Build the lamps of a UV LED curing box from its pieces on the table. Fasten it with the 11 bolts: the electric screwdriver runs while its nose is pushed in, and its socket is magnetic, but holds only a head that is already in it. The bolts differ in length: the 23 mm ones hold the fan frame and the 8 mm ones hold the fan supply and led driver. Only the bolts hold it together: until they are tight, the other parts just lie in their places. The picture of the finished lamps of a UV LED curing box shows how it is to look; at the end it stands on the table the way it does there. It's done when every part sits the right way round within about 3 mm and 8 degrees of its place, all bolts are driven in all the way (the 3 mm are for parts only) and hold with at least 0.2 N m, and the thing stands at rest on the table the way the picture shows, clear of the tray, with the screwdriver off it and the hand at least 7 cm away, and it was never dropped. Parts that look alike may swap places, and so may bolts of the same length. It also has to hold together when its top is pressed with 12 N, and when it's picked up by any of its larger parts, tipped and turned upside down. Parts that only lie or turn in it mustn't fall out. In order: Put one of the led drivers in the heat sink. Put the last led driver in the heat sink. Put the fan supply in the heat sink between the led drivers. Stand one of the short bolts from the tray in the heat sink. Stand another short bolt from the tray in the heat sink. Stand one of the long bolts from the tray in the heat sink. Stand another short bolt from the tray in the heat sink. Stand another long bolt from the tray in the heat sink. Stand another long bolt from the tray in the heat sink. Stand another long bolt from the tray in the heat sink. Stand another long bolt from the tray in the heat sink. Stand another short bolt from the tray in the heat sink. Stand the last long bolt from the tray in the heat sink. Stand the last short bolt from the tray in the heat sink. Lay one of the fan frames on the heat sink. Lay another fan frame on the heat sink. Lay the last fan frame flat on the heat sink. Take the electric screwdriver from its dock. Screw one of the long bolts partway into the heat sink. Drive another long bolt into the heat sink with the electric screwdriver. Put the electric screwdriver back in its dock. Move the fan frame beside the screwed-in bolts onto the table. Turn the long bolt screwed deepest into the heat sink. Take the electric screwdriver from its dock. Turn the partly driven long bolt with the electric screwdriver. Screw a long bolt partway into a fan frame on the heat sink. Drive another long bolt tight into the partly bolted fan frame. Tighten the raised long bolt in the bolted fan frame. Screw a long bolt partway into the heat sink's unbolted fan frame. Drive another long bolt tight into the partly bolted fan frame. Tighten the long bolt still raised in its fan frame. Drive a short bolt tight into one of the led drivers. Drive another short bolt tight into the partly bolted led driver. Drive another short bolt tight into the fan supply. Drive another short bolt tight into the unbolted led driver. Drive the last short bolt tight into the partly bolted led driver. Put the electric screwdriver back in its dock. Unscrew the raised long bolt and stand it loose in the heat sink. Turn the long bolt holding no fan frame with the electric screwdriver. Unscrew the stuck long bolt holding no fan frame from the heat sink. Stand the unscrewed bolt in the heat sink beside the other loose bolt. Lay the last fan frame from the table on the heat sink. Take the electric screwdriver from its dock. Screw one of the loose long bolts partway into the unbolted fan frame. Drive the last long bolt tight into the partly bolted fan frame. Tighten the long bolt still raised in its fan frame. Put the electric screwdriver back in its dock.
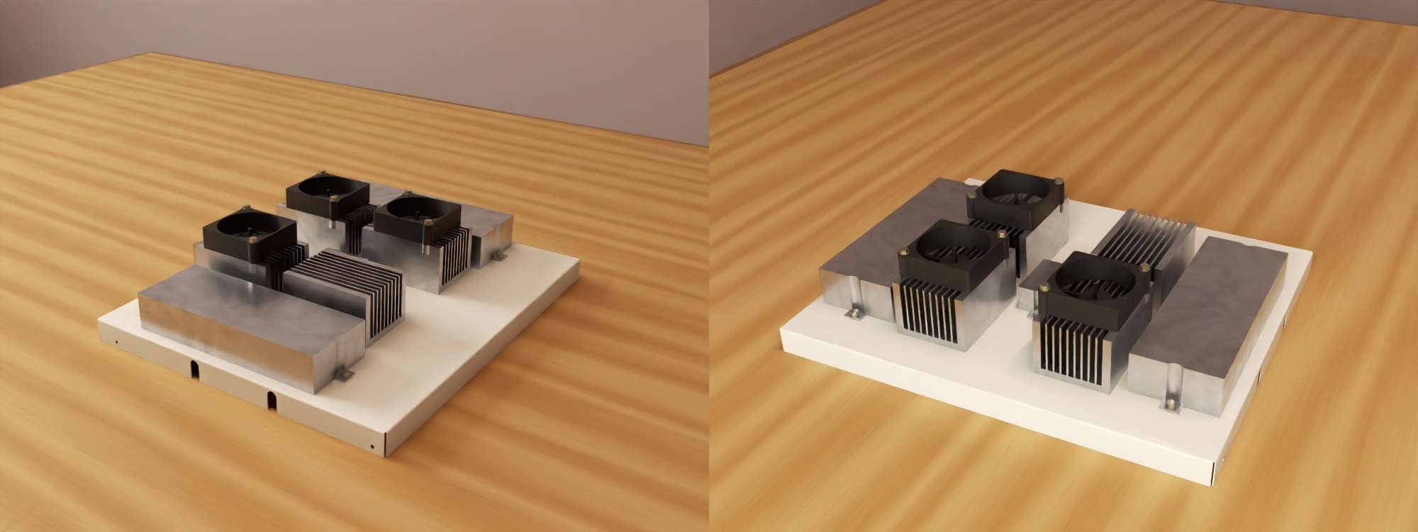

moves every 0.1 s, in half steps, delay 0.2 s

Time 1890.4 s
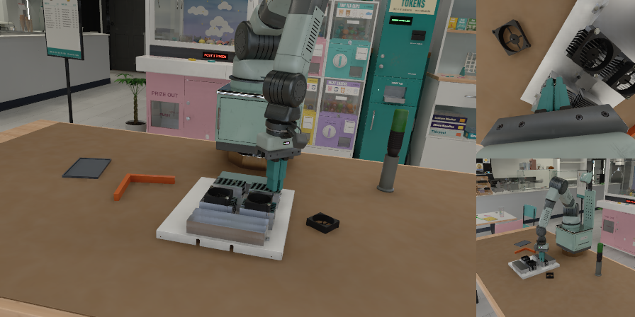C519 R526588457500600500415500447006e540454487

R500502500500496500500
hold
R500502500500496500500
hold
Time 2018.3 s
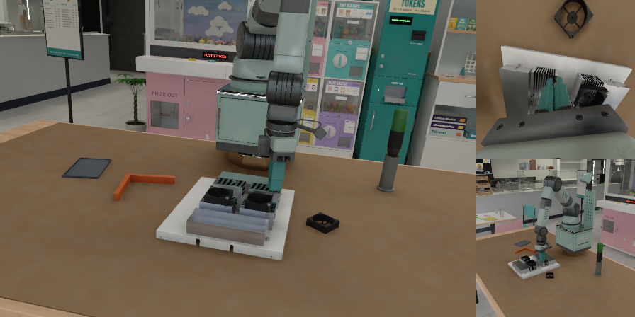C519 R526588457500600500515500401006e528452485

hold
hold
R497500499498498501500
hold
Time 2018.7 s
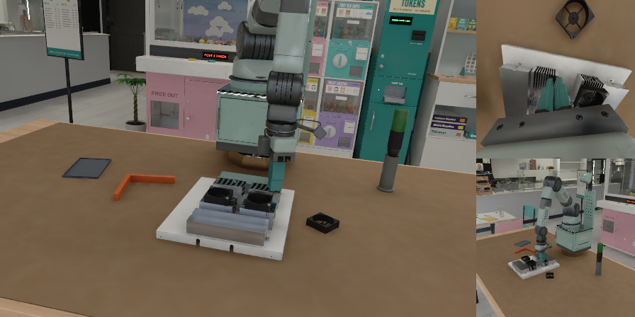C519 R526588457500600501517501401006e528452485

R497500499500498500500
R498500501500496500500
hold
hold
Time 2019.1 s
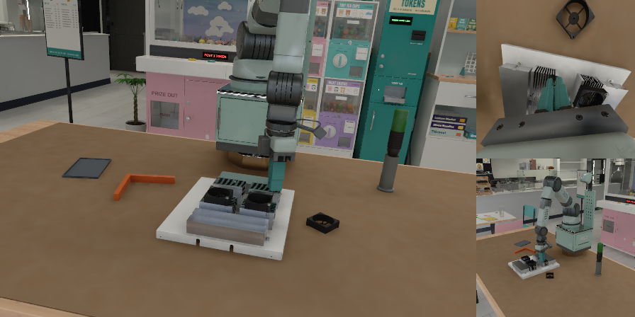C519 R526588457500600500518500402006e528452485

R498500501500498500500
hold
R498500501500496500500
hold
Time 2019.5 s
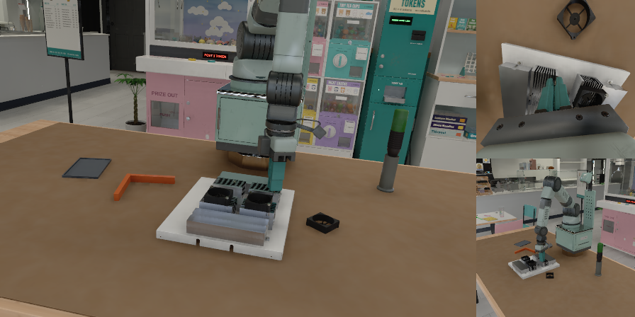C519 R526588457501600500520500402006e528452485

hold
R498500501501498502500
hold
R497500499500496500500
